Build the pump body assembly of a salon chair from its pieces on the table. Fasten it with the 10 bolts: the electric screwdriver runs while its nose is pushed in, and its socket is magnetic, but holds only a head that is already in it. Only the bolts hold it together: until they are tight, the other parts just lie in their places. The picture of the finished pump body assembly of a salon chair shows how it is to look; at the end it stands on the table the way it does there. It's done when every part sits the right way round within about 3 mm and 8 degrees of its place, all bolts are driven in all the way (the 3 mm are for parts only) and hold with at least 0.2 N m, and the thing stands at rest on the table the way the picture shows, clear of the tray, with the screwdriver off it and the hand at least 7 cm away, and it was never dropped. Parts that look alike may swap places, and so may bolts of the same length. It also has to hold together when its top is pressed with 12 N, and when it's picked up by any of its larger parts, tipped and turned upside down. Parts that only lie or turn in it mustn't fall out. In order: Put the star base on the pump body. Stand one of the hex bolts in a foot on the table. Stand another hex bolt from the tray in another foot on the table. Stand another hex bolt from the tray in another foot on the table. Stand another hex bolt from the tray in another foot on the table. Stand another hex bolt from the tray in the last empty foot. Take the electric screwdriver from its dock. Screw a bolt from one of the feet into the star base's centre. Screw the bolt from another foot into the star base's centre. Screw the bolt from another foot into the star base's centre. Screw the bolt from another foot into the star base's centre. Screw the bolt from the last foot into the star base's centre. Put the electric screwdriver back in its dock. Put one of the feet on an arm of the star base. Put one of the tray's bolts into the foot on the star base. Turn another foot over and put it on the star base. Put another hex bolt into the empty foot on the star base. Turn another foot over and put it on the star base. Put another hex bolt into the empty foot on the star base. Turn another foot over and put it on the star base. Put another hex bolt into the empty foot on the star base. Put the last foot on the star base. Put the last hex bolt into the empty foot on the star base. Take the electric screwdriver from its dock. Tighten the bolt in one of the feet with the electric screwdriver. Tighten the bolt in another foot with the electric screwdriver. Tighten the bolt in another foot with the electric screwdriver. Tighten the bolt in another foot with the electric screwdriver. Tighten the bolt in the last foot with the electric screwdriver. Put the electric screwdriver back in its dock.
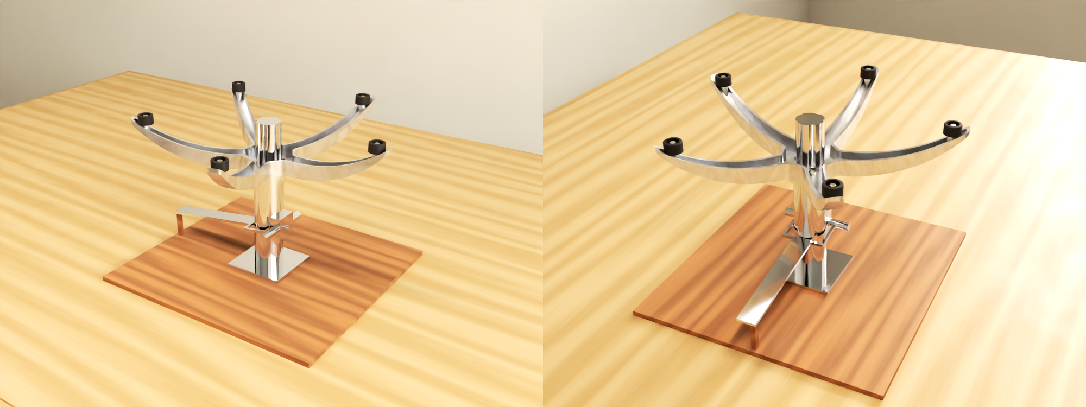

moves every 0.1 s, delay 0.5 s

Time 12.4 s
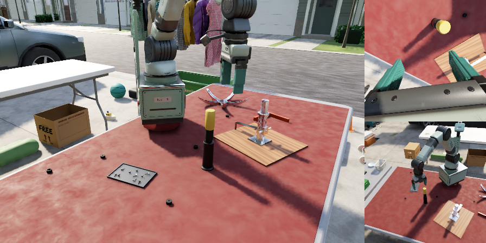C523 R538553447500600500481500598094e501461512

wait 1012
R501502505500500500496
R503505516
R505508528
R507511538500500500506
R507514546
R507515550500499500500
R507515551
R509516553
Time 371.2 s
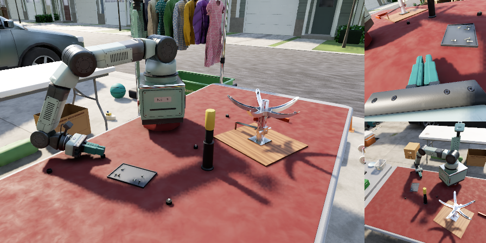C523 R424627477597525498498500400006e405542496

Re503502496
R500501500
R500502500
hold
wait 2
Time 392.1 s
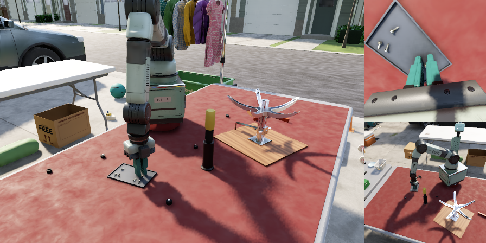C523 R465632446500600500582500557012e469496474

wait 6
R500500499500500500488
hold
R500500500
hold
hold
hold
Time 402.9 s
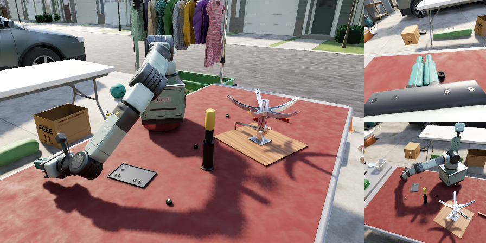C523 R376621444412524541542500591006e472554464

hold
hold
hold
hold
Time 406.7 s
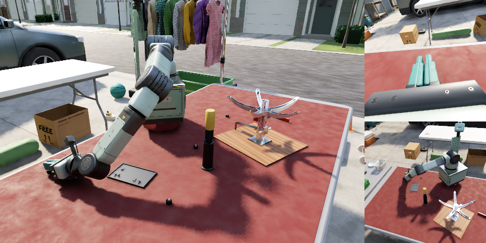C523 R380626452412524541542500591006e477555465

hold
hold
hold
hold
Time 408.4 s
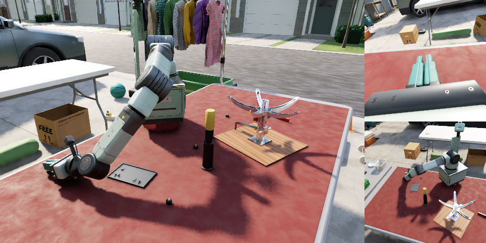C523 R380626451412524541542500591006e477555464

hold
hold
R500501501
R501502501
R501503500
R500503500
R500500500500500500500
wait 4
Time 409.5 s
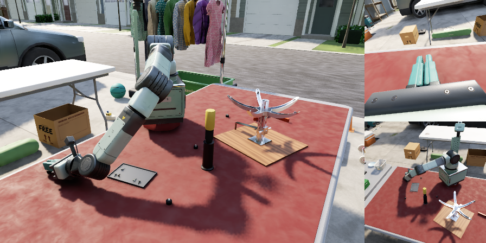C523 R380626452412523541542500591006e477556465

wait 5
R499501500
R500501501
hold
R501502501
R501501500500500499500
hold
R501501499
hold
R500501499
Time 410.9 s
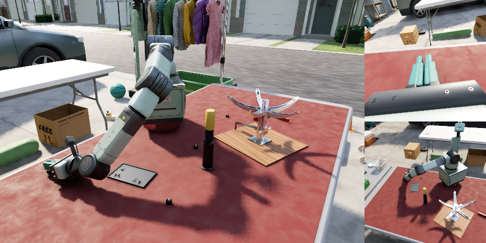C523 R380626452412523541542500591006e477556465

hold
R499501499
hold
R500501500
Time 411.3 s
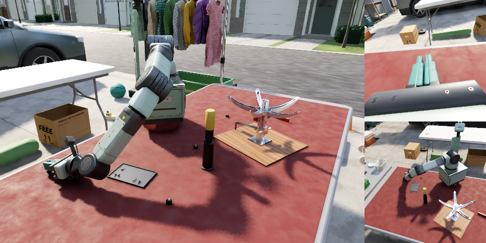C523 R380626452412523541542499591006e477556465

hold
hold
hold
hold
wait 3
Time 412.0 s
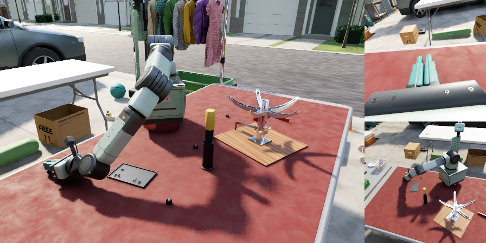C523 R380626452412524541542500591006e477556465

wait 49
R500499500
R500496500
R499491497
R497486493
R495484490
R493485488
R493491488
R495499489
R498506492
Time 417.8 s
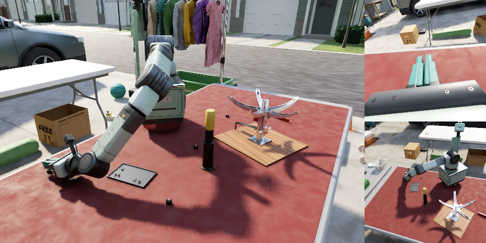C523 R380624451412524541542499591006e477554464

R499511497
R499511500
R500509501
R501505500
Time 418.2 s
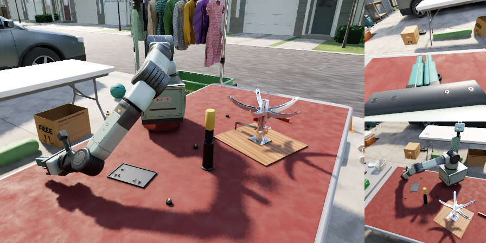C523 R377619446412524541542500591006e474551464

hold
hold
hold
hold
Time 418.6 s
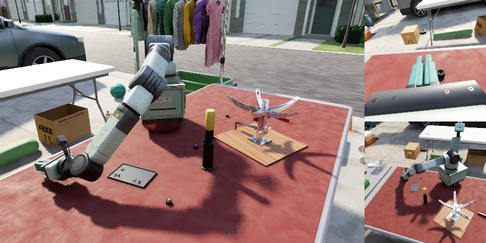C523 R377623445412524541542500591006e472555465

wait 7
R500500501
R501500502
R502500503
R503500504
R503500505
R502500506
R502500506
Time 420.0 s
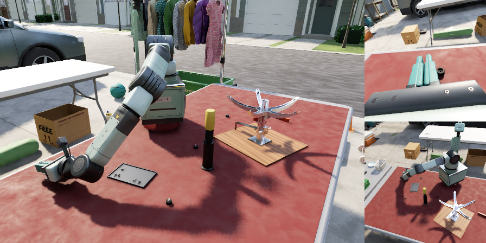C523 R377624445412524541542500591006e471556465

R503500506
R503500504
R503500504
R502500505
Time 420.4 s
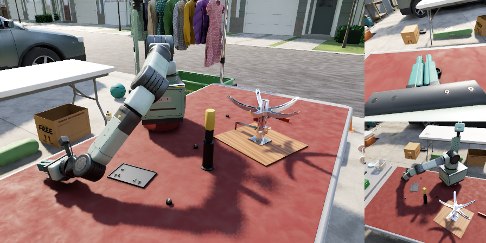C523 R378624447412524541542500591006e473555465

R502500505
R502500504
R502501502
R501503502
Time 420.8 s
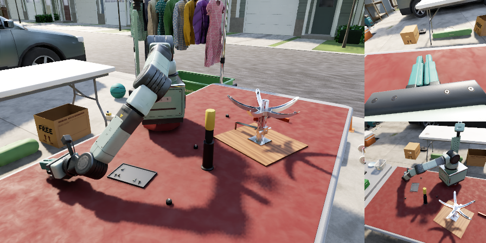C523 R379624449412524541542500591006e475554464

R501504502
R501504501
R501503500
R500503500
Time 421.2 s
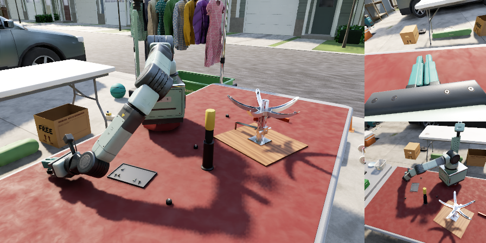C523 R380624451412524541542500591006e477554464

R500503500
R499503500
R499502500
hold
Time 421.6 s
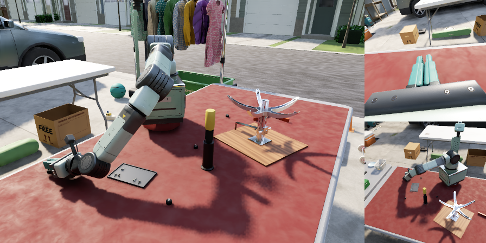C523 R380625451412524541542500591006e477554464

R500500500
hold
hold
hold
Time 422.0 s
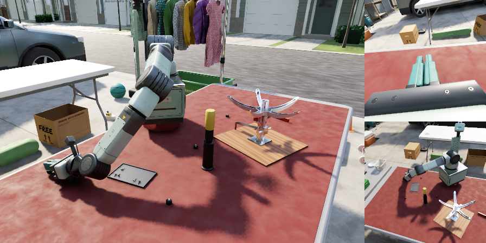C523 R380626451412524541542500591006e477555465

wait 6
R499500500
hold
R499499500501500501500
R499499500
hold
hold
hold
hold
hold
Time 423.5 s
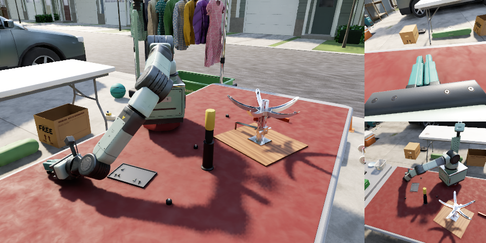C523 R380626451412523541542499591006e477556465

hold
hold
hold
hold
hold
R501500500
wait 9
R500501500
R500502500
R500502500
R500503500
hold
R500500500
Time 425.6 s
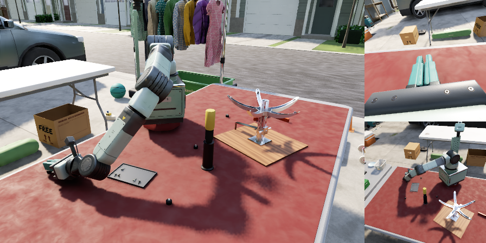C523 R380626451412523541542499591006e477556465

R500497500
hold
hold
hold
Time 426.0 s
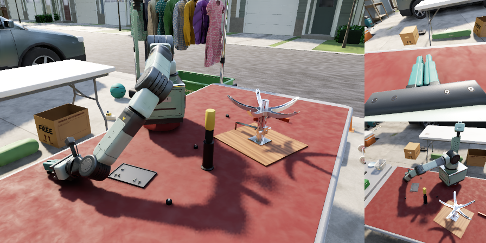C523 R380627451412522541542499591006e476557465

hold
hold
hold
hold
